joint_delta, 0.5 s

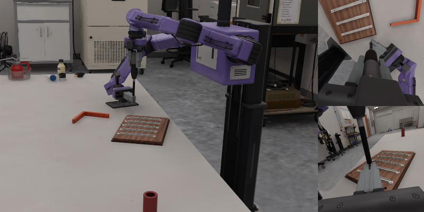R joints 71 50 72 84 28 -78 75, 459 -97 93, -17 99 -1, 99 17 0, 3. L joints 108 3 87 80 72 111 -104, 455 -88 259, 1 -1 -100, 57 -82 1, 32. Torso joints 707. Base. Camera 1130 1771 667, -38 -88 -29, -92 39 4

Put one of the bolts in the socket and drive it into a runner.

R501501500501500500501514 L501500500499502503497490 B500500500
